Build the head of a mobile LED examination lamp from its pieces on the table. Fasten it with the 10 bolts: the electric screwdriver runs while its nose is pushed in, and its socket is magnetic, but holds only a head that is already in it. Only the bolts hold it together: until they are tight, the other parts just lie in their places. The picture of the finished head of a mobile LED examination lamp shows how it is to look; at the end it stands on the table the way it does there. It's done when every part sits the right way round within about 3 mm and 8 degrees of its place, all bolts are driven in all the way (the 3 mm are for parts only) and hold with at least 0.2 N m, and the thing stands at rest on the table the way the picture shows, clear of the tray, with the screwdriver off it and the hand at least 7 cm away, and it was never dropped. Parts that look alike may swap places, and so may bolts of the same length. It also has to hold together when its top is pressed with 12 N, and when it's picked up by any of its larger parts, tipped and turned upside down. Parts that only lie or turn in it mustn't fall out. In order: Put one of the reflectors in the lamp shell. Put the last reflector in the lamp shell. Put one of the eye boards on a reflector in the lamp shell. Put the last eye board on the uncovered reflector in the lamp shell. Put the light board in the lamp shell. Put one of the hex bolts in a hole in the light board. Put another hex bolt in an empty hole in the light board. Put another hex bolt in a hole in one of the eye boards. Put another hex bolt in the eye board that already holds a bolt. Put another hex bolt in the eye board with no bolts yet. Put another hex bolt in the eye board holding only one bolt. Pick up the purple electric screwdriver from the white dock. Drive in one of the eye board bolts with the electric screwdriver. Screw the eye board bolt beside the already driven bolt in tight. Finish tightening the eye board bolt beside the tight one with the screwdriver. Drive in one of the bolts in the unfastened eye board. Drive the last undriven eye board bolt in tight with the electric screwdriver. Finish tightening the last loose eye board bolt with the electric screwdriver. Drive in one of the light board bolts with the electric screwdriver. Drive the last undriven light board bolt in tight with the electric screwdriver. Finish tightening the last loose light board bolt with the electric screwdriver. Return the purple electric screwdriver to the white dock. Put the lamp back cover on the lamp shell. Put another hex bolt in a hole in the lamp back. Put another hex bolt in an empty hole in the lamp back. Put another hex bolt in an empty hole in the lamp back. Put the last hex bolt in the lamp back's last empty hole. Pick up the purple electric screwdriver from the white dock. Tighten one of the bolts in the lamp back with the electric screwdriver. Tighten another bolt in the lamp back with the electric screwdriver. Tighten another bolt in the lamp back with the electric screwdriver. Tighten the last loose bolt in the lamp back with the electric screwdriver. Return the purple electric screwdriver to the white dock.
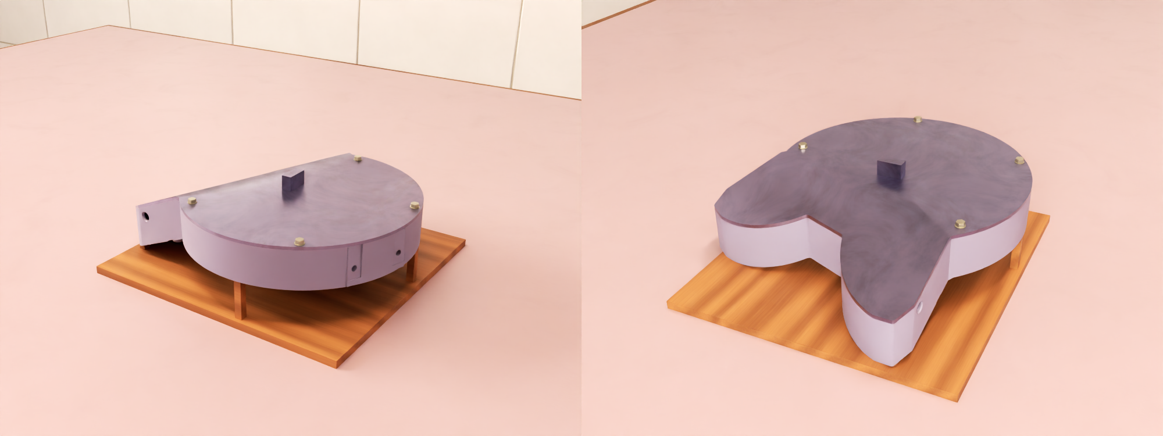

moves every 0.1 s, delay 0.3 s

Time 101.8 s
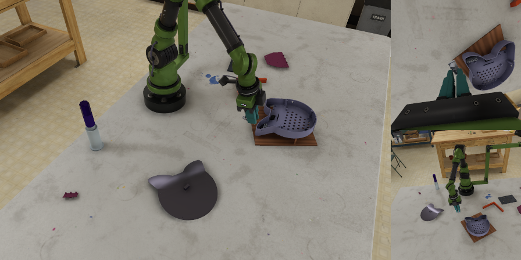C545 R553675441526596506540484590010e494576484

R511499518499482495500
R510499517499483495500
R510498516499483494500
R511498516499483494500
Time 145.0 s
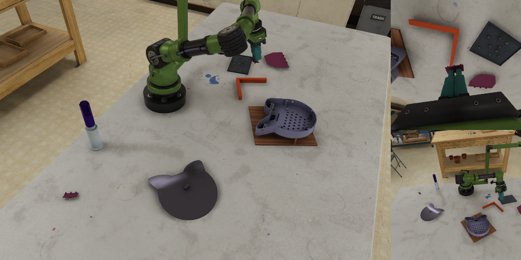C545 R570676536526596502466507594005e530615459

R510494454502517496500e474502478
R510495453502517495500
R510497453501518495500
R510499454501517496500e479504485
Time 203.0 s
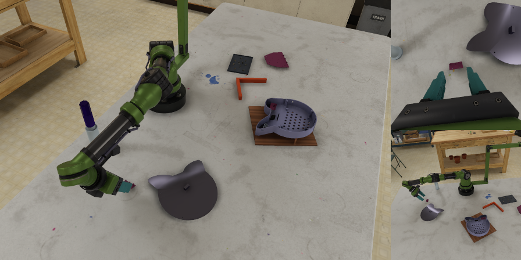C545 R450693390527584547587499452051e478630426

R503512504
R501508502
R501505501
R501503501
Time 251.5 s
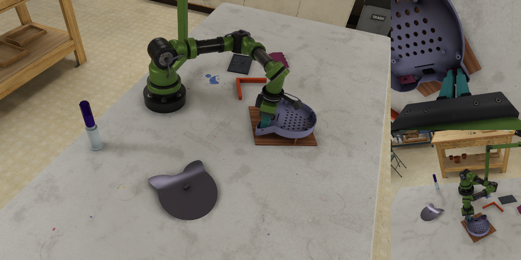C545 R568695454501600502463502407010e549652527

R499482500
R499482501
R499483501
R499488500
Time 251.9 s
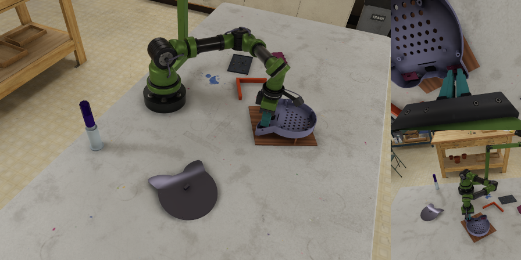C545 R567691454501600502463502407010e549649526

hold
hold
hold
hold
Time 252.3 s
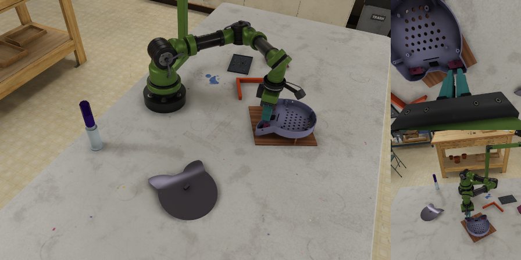C545 R567685454501600502463502407010e548643527

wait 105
R500497500
R500491500
R500486500499500500500
R500483500
R500483500
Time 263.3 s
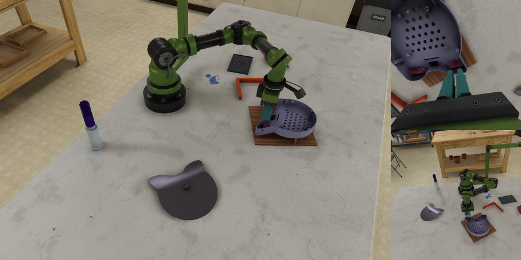C545 R567684454501600502463502407010e548643527

R500486500499500500500
R500490500
hold
R500499500
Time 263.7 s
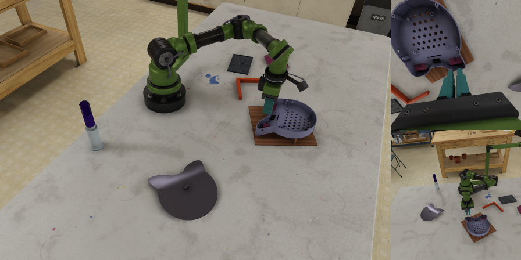C545 R567676454501600501463501407010e548637527

hold
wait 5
Re497489501
Re492473503
Re489465502
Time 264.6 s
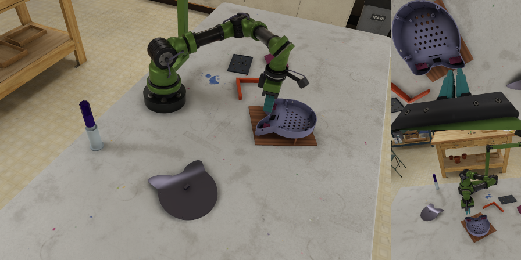C545 R567675454501600500463500407010e547635527

Re487463500
Re485462497
Re484462494
Re482464491
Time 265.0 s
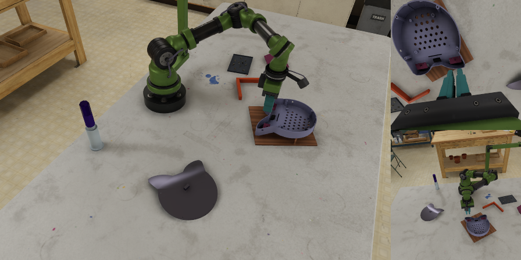C545 R567675454501600500463501407010e544626528

Re481465488
Re481467485
Re480469482
Re480471480
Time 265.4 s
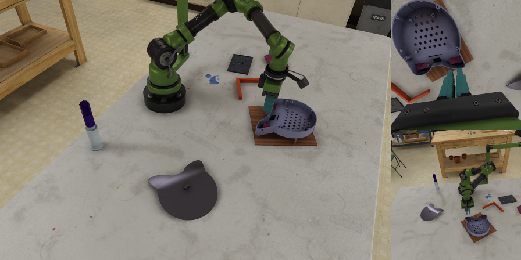C545 R567675454501600500463501407010e537609525

Re480474479
Re481477478
Re482480477
Re483483476
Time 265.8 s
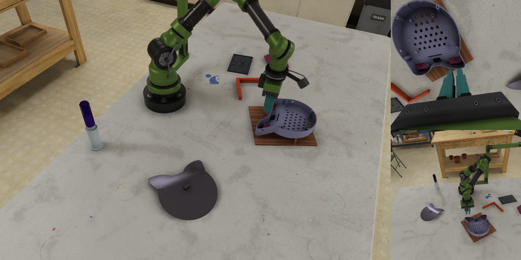C545 R567675454501600500463500407010e529596518

Re484486477
Re485489478
Re486491478
Re488493480
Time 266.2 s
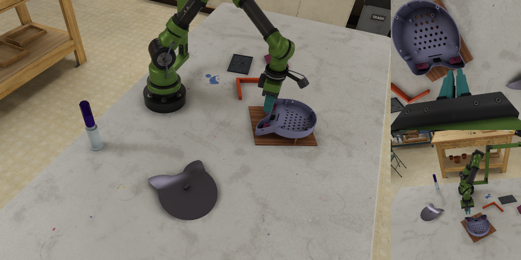C545 R567675454500600500463500407010e520587508

hold
hold
hold
hold
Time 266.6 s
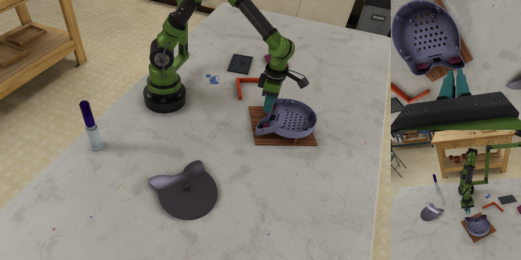C545 R567674454501600500463500407010e514582499

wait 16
R501500502500498500500
R503500510500493500500
R506499518499487500505
R507499521499483499500
R507500522499482499500
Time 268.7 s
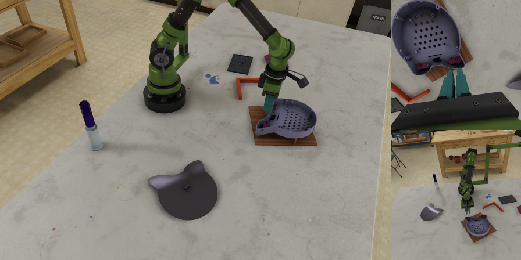C545 R567675454500600500463500407010e513582498

R507500521499482500500
R507499521499482500500
R507499520499483499500
R507499519499483499500
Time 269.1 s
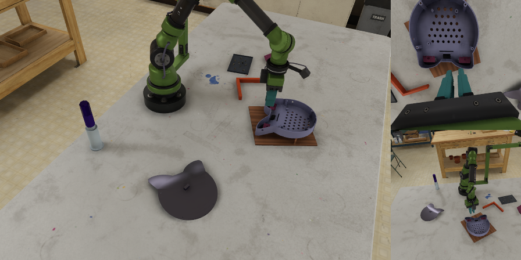C545 R569674461501600499483499401015e511581501

R506500520500482500500
R506500520500482500500
R507500520499482500500
R508500520499482499500
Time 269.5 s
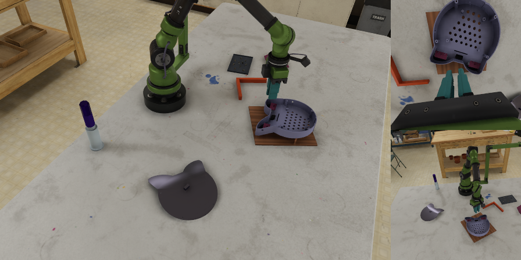C545 R573674471503600497513497401015e510580503

R507500520499483499500
R506500521499483500500
R506500521499482500500
R506500521499482499500
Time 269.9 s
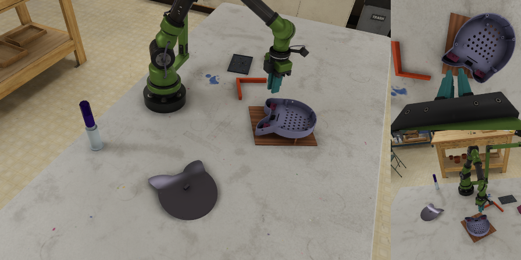C545 R576674480504600497540496409015e509580504

R507500521499483499500
R507500521499483500500
R507500521498482500500
R507499521498482499500
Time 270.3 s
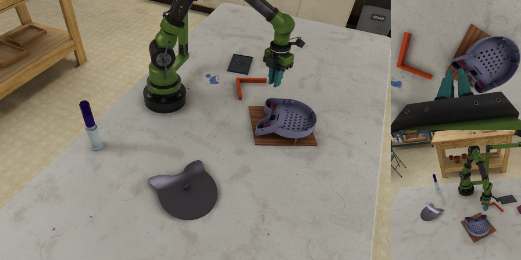C545 R579674489505600496563494423015e509580506

R507499521499482499500
R508499520499483500500
R508499521499483500500
R507500521499482500500
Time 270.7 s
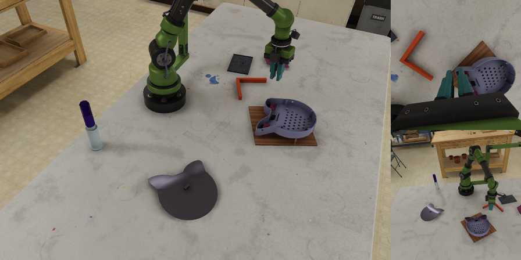C545 R582674499507600495582492443015e510580508

R507500521498482500500
R506500522498483499500
R506500522499483499500
R506500521499482500500
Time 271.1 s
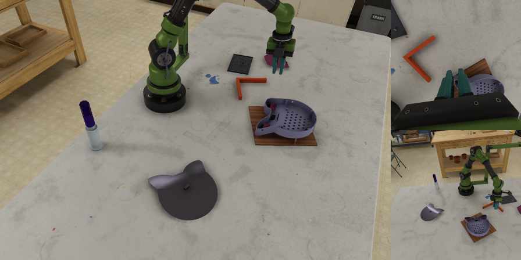C545 R586673508508600496594491467015e511581510

R507499521498482500500
R508499522498482499500
R508500521499482499500
R507500522499483500500
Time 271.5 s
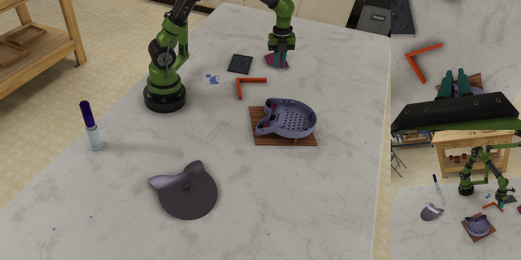C545 R588673517510599496599490494015e513583512

R507500522498483499500
R507501522498482499500
R508500521498482500500
R508499521498483500500
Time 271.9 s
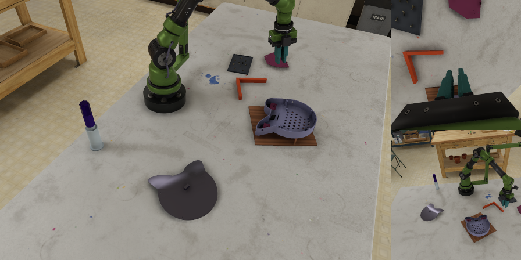C545 R592673527512599496597489521015e516585514

R507499521498483499500
R507500521498482499500
R507500520498482499500
R507499521498483499500
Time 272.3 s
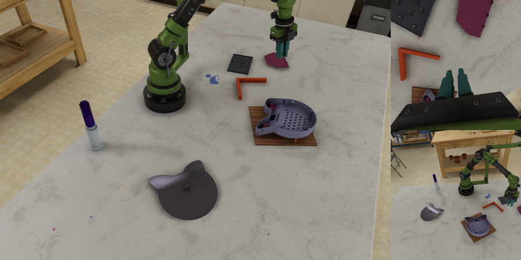C545 R595673536514599496588490547015e519587517

R508499521498483499500
R507500521498482499500
R507500521498482499500
R507500522498483499500
